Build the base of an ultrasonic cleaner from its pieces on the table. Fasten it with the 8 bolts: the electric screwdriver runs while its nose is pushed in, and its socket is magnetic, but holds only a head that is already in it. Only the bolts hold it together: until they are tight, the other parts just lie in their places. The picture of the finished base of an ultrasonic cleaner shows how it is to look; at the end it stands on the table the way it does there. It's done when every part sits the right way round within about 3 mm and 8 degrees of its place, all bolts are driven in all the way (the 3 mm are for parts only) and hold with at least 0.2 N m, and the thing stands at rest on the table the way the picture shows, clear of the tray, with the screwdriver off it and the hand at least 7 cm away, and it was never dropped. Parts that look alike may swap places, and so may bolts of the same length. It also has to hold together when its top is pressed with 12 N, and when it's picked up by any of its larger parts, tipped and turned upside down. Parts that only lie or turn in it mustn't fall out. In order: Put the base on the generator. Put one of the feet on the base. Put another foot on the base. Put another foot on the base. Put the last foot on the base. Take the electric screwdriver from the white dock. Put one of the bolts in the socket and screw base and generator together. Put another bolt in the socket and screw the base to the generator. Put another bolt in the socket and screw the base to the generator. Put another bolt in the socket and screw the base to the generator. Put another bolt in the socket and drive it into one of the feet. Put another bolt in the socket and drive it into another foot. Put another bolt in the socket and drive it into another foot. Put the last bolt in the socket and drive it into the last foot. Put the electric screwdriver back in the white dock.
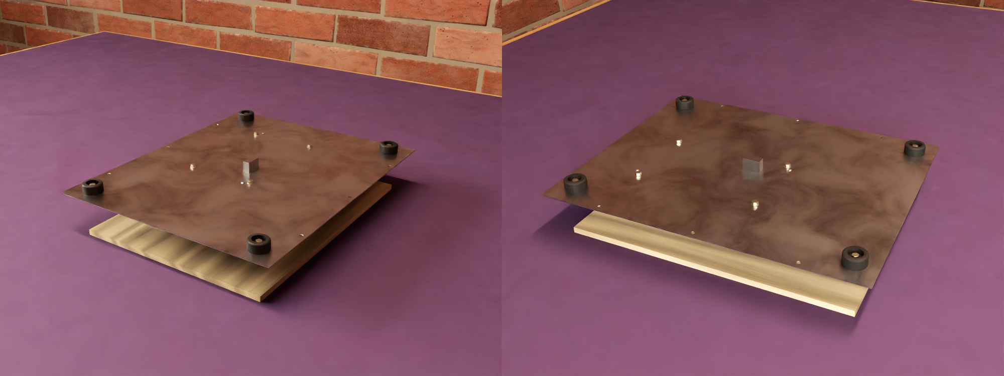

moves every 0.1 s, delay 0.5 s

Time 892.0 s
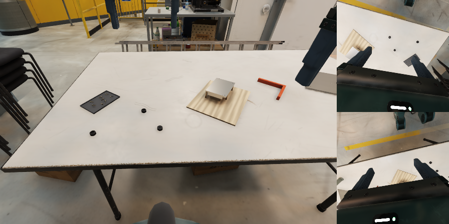C541 R560531301502600499400502498110e610491247 L481520340503600501400503497110e433499296

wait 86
R500495500 L500495500e500495500
R500487500e500487500 L500487500e500487500
R500480500e500479500 L500479500e500479500
R500475500e500474500 L500475500e499474500
R500472500e501472500 L500473500e499472501
R500473500e501472501 L500473500e499473501
R500477500e502474501 L501477500e498475502
R500484500e503480501 L501483500e497481503
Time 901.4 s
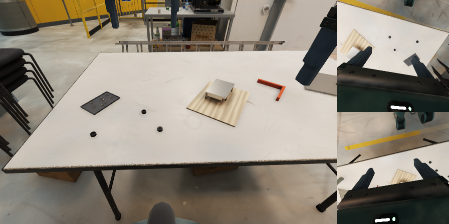C541 R560530301502600499400502497110e610490247 L481520340503600500400503497110e433498296

R500492500 L500492500
hold
hold
hold
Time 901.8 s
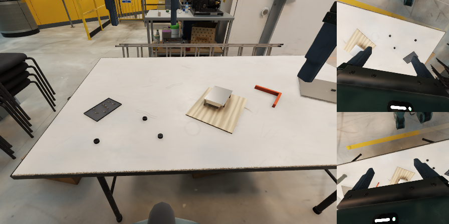C541 R560529301502600499400502498110e610489247 L481519340503600501400503497110e434497296

hold
hold
hold
B501498500
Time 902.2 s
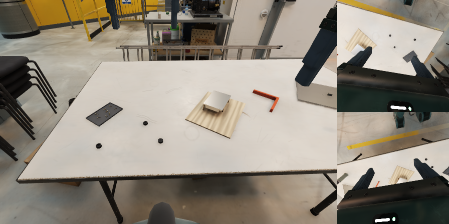C541 R560530301502600499400502498110e610491247 L481520340503600500400503497110e433499296

B503495500
B505492500
B508489500
B510486500
B512482500
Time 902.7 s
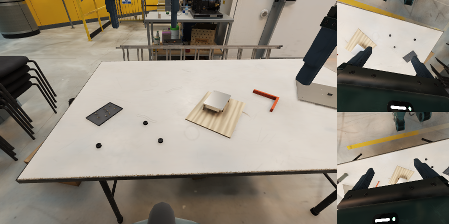C541 R560530301502600499400502498110e610491247 L481520340503600501400503497110e433499296

B513479500
B515476499
B517474499
B519472500
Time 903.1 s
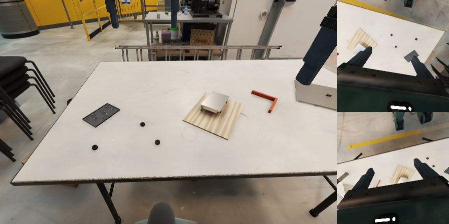C541 R560530301502600499400502498110e610491247 L481520340503600501400503497110e433499296

B520470500
B521467500
B522465500
B524464500
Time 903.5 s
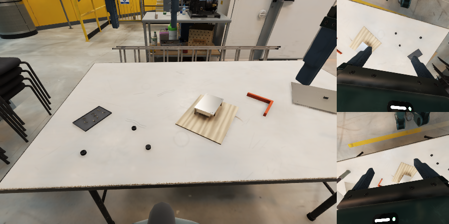C541 R560530301502600499400502498110e610491247 L481520340503600501400503497110e433499296

B525463499
B525462499
B525461500
B526461500
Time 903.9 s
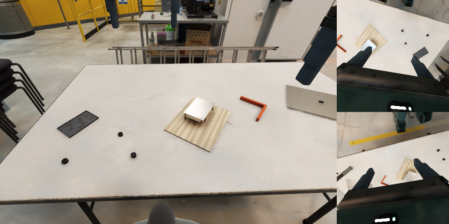C541 R560530301502600499400502498110e610491247 L481520340503600501400503497110e433499296

B526461500
B526461499
B525461499
B525461500
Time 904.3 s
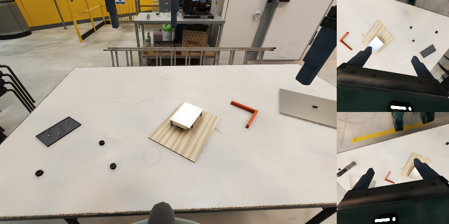C541 R560530301502600499400502498110e610491247 L481520340503600501400503497110e433499296

B524462500
B523464500
B522466499
B522468499
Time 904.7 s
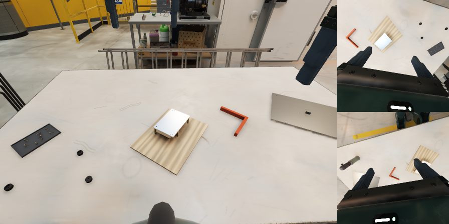C541 R560530301502600499400502498110e610491247 L481520340503600501400503497110e433499296

B520470500
B518472500
B517474500
B516477500
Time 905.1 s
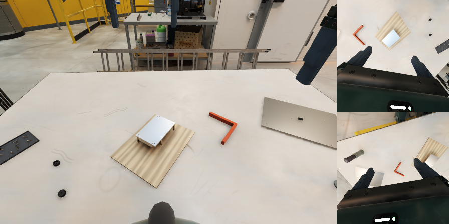C541 R560530301502600499400502498110e610491247 L481520340503600501400503497110e433499296

B513480500
B511483500
B509486500
B507489500
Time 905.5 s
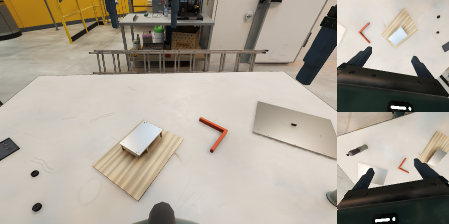C541 R560530301502600499400502498110e610491247 L481520340503600501400503497110e433499296

B505492499
B503495499
hold
hold
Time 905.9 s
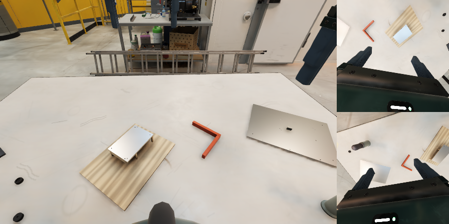C541 R560530301502600499400502498110e610491247 L481520340503600501400503497110e433499296

hold
hold
hold
hold
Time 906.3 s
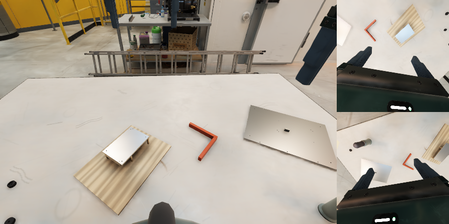C541 R560530301502600499400502498110e610491247 L481520340502600500400503497110e433499296

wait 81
R501500500
R504499502501502501500
R510497506503506502500
R518494511504511504500
R526493514505516506500e511511489
R535493516507520507500
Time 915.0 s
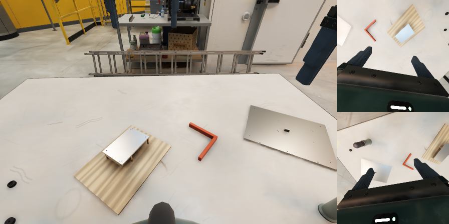C541 R560530301502600499400502497110e610491247 L481520340503600501400503497110e433499296

R543494517508523508500e516520485
R551497518507526510500
R558502518506529512500e517530487
R564509518505532514500
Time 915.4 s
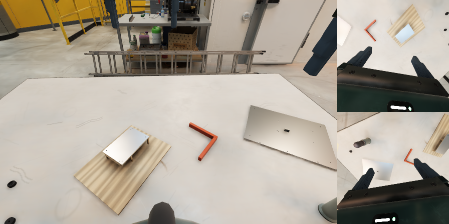C541 R568528306497600504401496513110e614495244 L481520340503600501400503497110e433499296

R567518517503533514500e517539491
R567529516501534515500e516542495
R564541516499534516500
R557552517496533516500e510548508
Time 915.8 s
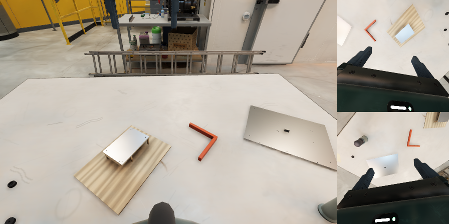C541 R589527314486597518415479548110e622506238 L481520340503600501400503497110e433499296

R548562520492531515500e505544515
R537567522489528513500e502543522
R524571525487525512500e498542529
R511571528486523509500e494537533 Le500501500
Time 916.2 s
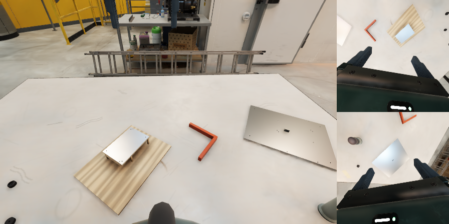C541 R618539321475592530455462581110e629526237 L481520340503600501400503497110e433499296

R500567531485520505500e490532537
R492560531485517502500
R487551531486514499500e483518541
R484543530487512496500
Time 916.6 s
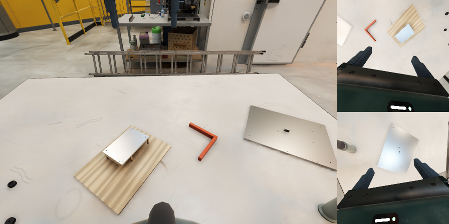C541 R634568331467590528501471596110e629545246 L481521340503600501400503497110e432500297

R483533529488510493500e480504539
R484525527489509491500
R487514525492508490500e481497532
R488508522494506490500
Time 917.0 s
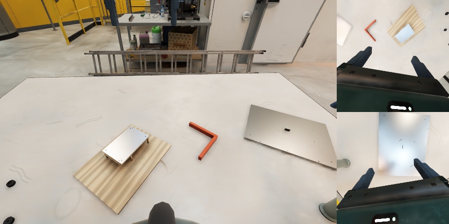C541 R632593344469594516527493596110e624555263 L481519340503600501400503497110e433499296

R491503519495505490500
R493500516497504490500e486492519
R496498513498504492500
R498497509499503494500
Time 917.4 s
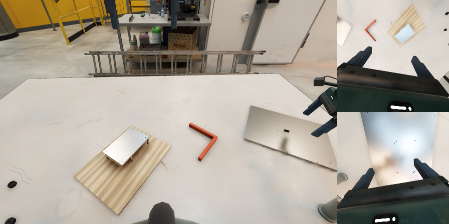C541 R625604356481598503540505592110e615557279 L481520340503600501400503497110e433499296

R499499505
R500499502500500499500
hold
hold
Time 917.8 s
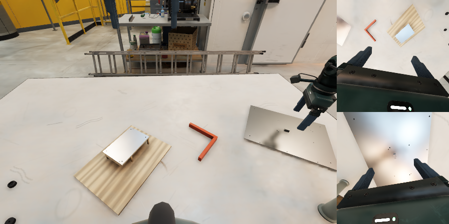C541 R622605363495600499546504588110e608554288 L481521340503600501400503497110e433500296

hold
hold
hold
hold
R499499500500500500461 L499501499500500500488
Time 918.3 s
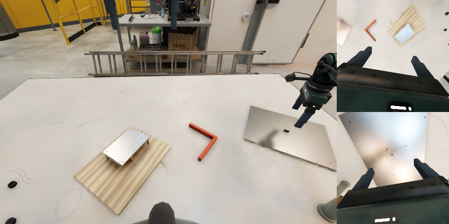C541 R622605364497600498547503588110e607554290 L481521340503600501400503497110e433500296

R499496500 L496504497500499500500e492499497
R499494499500500500460 L490509494500497500460e483497494
R499496499500500500464 L482517489500494500460e469495490
R499499500 L475524484500492500460e457495487
R499504500 L469530480500490500460
R500507500 L466532478500489500461
R500505500 L465533478499489499500e454512484
L465532478499489499500
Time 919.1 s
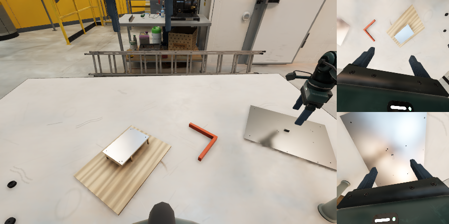C541 R622602364497600498547503588082e607553289 L478523338502600501400502494087e425498294

L466532478499489500500
L466532478500489500500
L466533478500489500500
L466533478499489500500
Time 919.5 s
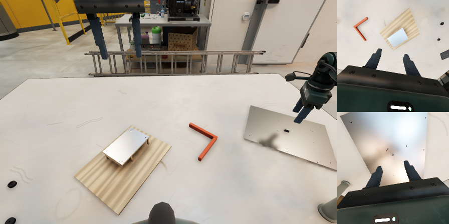C541 R622604364497600498548503588060e607554289 L465536329502600502402503479051e404501288

L466532478499489500500
L465532478500489501500e469520471
L465531478500490501500
L465531478499490500500
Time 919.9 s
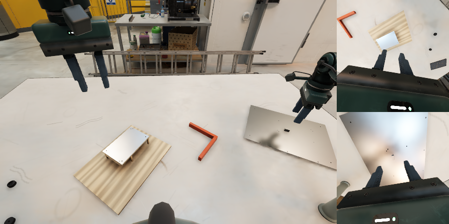C541 R621604364497600498547503588060e607554289 L450550319503600502407503463034e387508279

L465532479499489500500
L466533479500489500500
L466532478500489500500
L465532478500489501500
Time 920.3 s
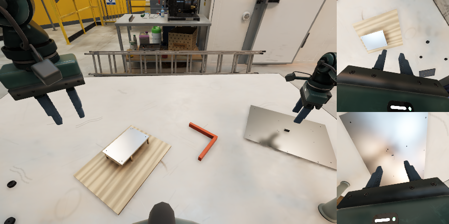C541 R621604364497600498547503588060e607554289 L435564309502600502415503448034e373518267

L465532478500489501500
L466532479500489500500
L466532479500489500500
L466532478499489500500
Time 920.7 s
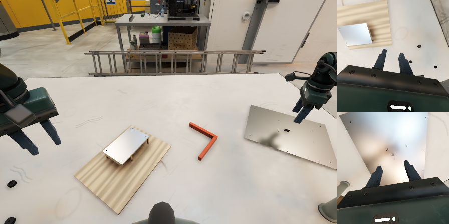C541 R621604364497600498547503588060e607554289 L420578300503600502424503435034e364531251

L466532478499489501500e505523456
L468533479500490501500
L473532482500491500500
L479530486500493500500
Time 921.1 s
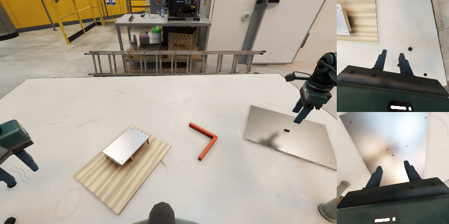C541 R621604364497600498547503588060e607554289 L406593290502600503436504423034e361543230

L488523493500496501500
L496516498
hold
L501502500
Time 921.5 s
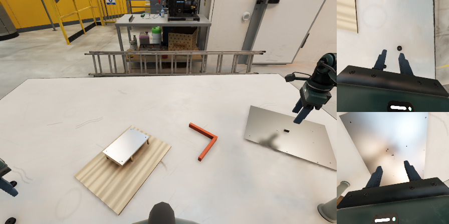C541 R621605364497600498547503588060e607554289 L392607281502600503449503414034e363552213

hold
L500500500
hold
hold
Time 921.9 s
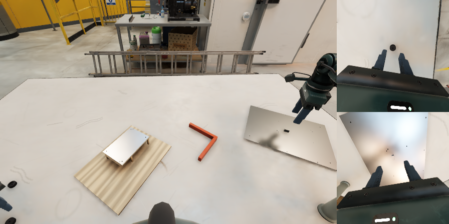C541 R621605364497600498547503588060e607554289 L388616278501600502453502412034e364552211

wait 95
R500502500500500500491
R500506500
R501513499500500500473
R501522499
R500528500
